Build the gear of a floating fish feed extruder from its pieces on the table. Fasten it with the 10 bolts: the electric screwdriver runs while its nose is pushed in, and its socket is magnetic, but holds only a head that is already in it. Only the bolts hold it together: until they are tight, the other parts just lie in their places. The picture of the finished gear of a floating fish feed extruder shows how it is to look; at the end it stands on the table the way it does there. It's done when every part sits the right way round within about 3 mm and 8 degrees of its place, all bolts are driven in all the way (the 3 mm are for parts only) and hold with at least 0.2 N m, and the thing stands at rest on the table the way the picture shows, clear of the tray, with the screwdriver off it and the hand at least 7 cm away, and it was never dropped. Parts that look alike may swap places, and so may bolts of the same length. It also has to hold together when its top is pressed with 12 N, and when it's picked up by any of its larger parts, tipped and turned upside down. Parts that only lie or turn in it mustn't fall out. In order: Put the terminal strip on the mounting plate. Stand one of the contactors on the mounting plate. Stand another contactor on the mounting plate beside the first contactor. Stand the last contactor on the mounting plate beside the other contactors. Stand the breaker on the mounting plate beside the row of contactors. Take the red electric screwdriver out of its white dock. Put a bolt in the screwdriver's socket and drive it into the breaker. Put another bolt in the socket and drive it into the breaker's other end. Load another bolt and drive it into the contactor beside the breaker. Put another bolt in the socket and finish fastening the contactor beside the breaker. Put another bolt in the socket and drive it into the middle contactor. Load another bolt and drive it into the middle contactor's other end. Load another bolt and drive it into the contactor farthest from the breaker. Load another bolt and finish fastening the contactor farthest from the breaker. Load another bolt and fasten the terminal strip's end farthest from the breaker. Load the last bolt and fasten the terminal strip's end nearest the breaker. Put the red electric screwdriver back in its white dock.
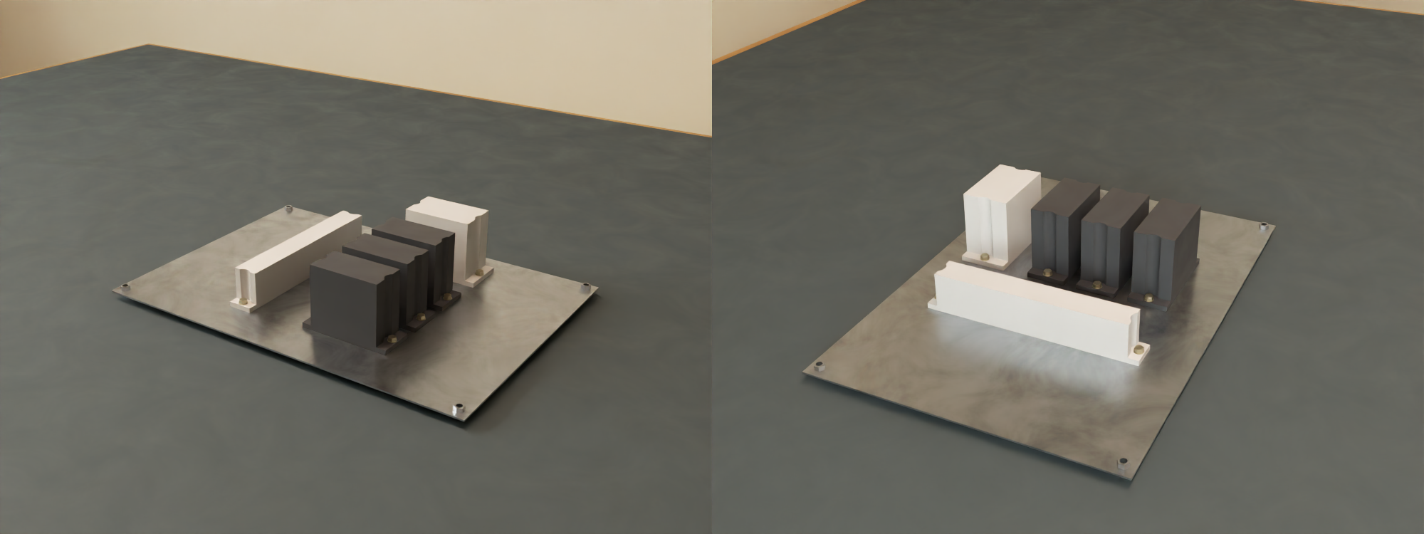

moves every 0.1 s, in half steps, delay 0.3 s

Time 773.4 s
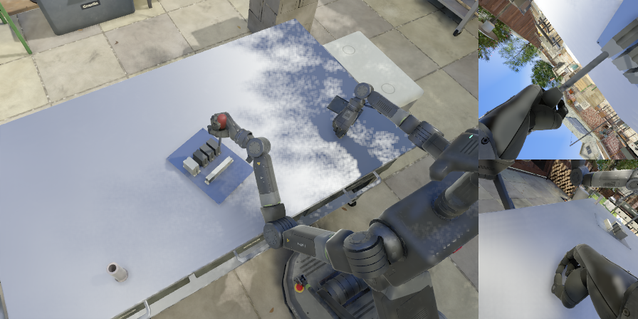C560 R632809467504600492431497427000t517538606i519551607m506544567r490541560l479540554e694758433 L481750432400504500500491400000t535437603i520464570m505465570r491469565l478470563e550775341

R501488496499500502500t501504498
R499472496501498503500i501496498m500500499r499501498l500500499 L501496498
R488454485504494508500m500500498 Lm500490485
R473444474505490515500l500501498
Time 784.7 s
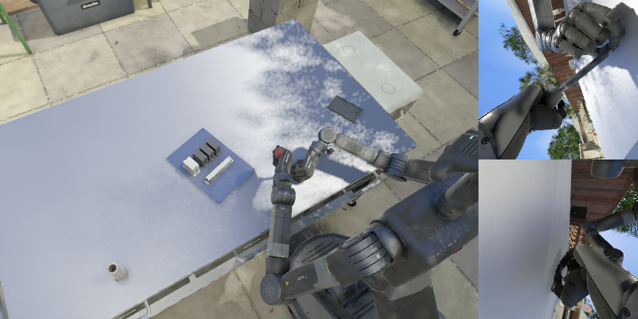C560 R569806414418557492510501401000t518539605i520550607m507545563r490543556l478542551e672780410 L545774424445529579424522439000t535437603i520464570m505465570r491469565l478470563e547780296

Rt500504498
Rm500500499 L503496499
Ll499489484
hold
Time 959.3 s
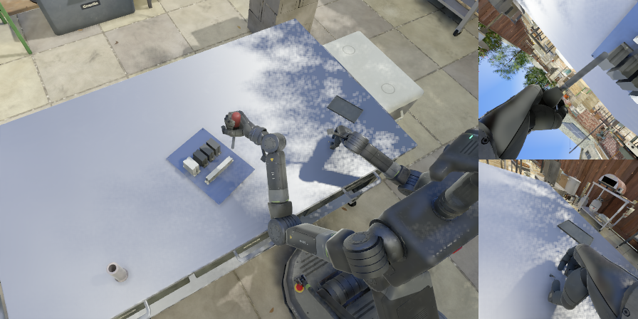C560 R620804456479597510529497596011t517526607i518562608m506543573r490540565l479538558e689790397 L494750433400506499500479402000t535437603i520464569m505465569r491469565l478470562e554776344

R499494502504440499500e566476529
R497496501504440499500
R497494503504440499500
R497496503504440499500
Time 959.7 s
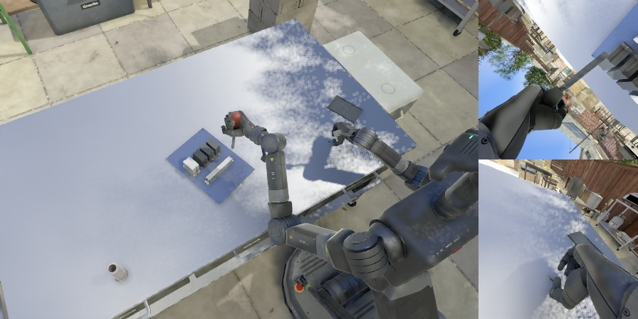C560 R619800457478597505498495600006t517532606i518562608m506543574r490540566l479539559e698787401 L494750433400506499500480402000t535437603i520464569m505465569r491469565l478470562e554776344

R497494503504440499500
R497496503503442499500
R497496503503442499500
R497496503504440499500
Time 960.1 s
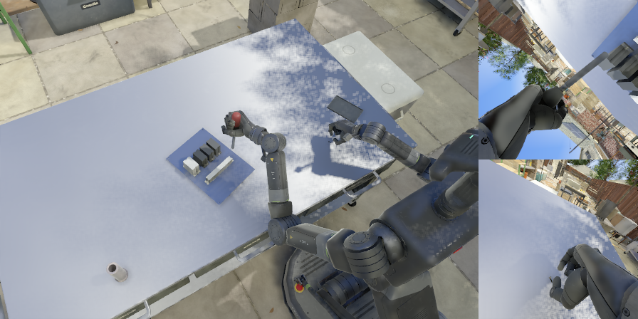C560 R619800457478598499458492590005t517532606i518562608m506543574r490540566l479539559e709781408 L494750433400506499500480402000t535437603i520464569m505465569r491469565l478470562e554776344

R496494501504440499500
R495494502504440499500
R495494502503440499500
R497494503504440499500
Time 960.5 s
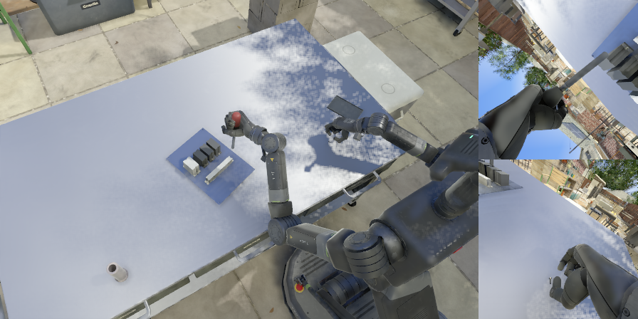C560 R618800458481598493426491566005t517532606i518562608m506543574r490540566l479539559e715774415 L494750433400506499500480402000t535437603i520464569m505465569r491469565l478470562e554776344

R497492501504442499500 Lm500489490
R496494501504442499500
R494494500504440499500
R494494500504440499500
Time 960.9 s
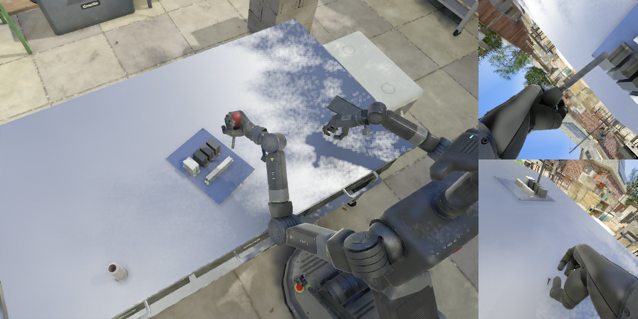C560 R617799459486598489405490531005t517532606i518562608m506543574r490540566l479539559e715767422 L494750433400506499500480402000t535437603i520464569m505465569r491469565l478470562e554776344

R496494501505440498500
R496494499505440498500
R496494499505440498500
R496494499505440498500
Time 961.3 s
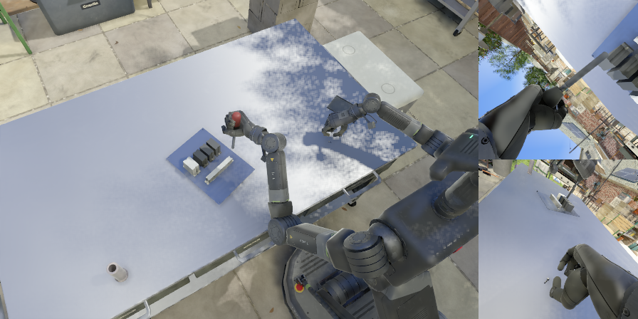C560 R616798459492599487401490491005t517532606i518562608m506543574r490540566l479539559e708763428 L494750433400506499500480402000t535437603i520464569m506465569r491469565l478470562e554776344

R496494501503440497500
R496496501503440497500
R496494501505442498500
R496494499504446499500
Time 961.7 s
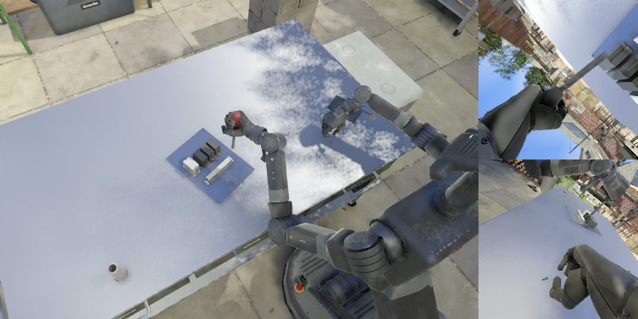C560 R615798460498599489413493452005t517532606i518562608m506543574r490540566l479539559e696759433 L494750433400506499500480402000t535437603i520464569m506465569r491469565l478470562e554776344

R496494499504454499500 Li500493487
R499496497503468499500
hold
hold
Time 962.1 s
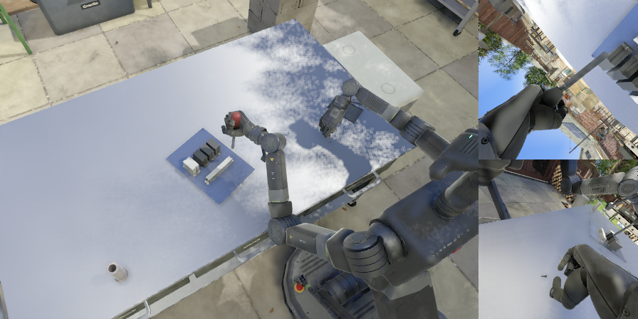C560 R614797460503600491438495421005t517532606i518562608m506543574r490540566l479539559e683753436 L494750433400506499500480402000t535437603i520464569m506465569r491469565l478470562e554776344

hold
hold
hold
hold
Ll499490484
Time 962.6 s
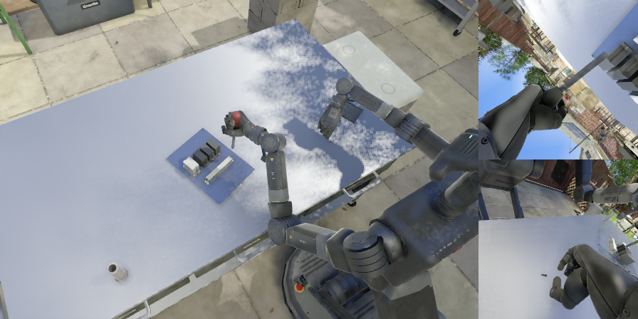C560 R614797460505600493450496414005t517532606i518562608m506543574r490540566l479539559e678751436 L494750433400506499500480402000t535437603i520464569m506465569r491469565l478470562e554776344

hold
Li501493487r499490490
hold
hold
hold
hold
hold
hold
hold
Ll500489485
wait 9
R503502497
R510518491
R514534484
R517542483
R513540486
R507534492 Lr498490490
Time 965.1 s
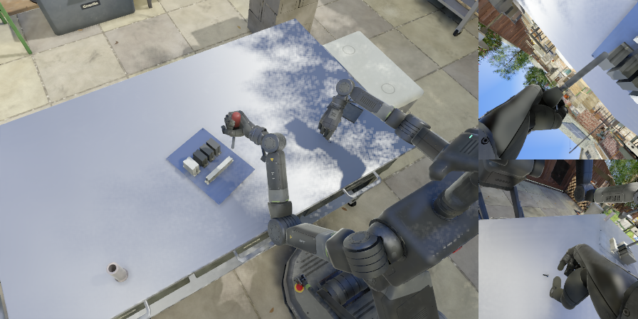C560 R615799459505600493450496414005t517532606i518562608m506543574r490540566l479539559e679752436 L494750433400506499500480402000t535437603i520464569m506465569r491469565l478470562e554776344

R503526497
hold
R501504498
hold
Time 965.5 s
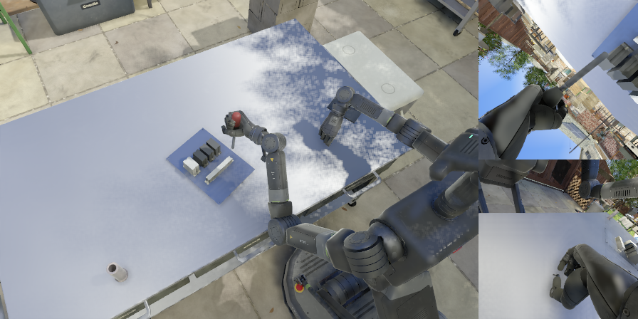C560 R616807457505600493450496414005t517532606i518562608m506543574r490540566l479539559e681756434 L494750433400506499500480402000t535437603i520464569m506465569r491469565l478470562e554776344

Lr499490490
hold
hold
Rt500500501
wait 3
Rt499500500
hold
hold
R501500498
Rt500504500i501495500
hold
Rt500504500i500495500
R501500496i500495500
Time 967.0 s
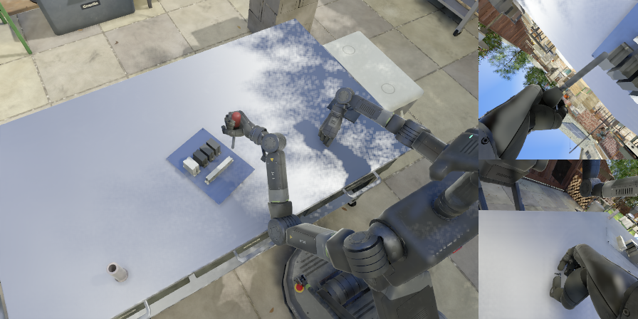C560 R616808457505600493450496414005t518533606i518562608m506543574r490540566l479539559e681756434 L494750433400506499500480402000t535437603i520464569m506465569r491469565l478470562e554776344

Rt500502500i500495500
Rt500502500i501495500 Lr499490490
Rt500503500
hold
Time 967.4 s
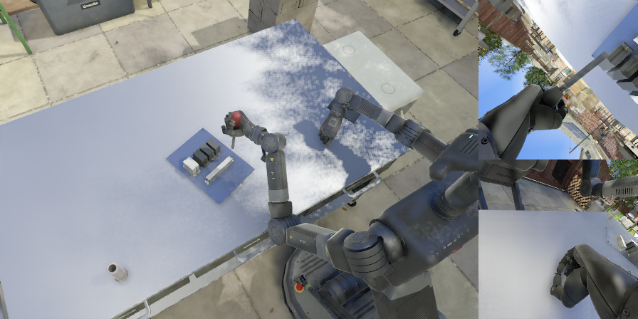C560 R616808457505600493450496414000t518536606i519556608m506543574r490540566l479539559e681756434 L494750433400506499500480402000t535437603i520464569m506465569r491469565l478470562e554776344

Rt500500499i500499499 Lm499489489
Rt500502499i500497498m500500499r500500499l500500499
Rt500502498i500496497m500500497r500500497l500500497
Rt501503499
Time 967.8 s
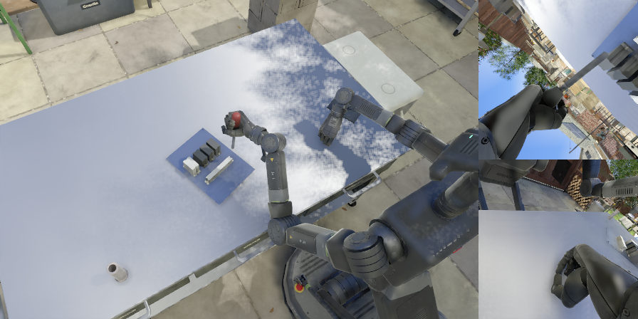C560 R616808457505600493450496414000t518538606i519552608m506543574r490540566l479539559e681756434 L494750433400506499500480402000t535437603i520464569m506465569r491469565l478470562e554776344

R501500498i501497499m500500497r500500497l501500497
Rt501504498i501496498m500500497r500500497l501501498 Lm500489490
Rm500500497l501501498 Li500493487
Rm500500497r500500497l500500498
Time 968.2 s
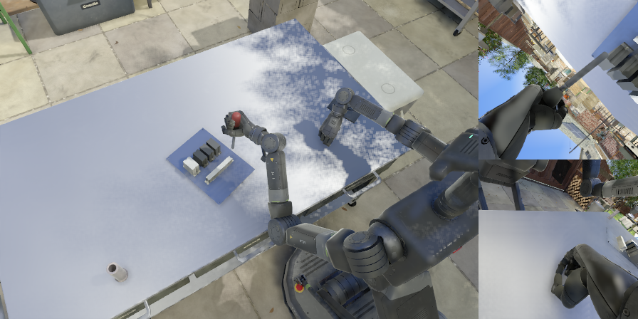C560 R617809457505600493450496414000t517538606i519551607m506544571r490540564l479539557e681756434 L494750433400506499500480402000t535437603i520464569m505465569r491469565l478470562e554776344

Rm500500497l500500498
Rm500500497r500501497l500500498
Rm500500497l500501498
Rr500501498e481526481
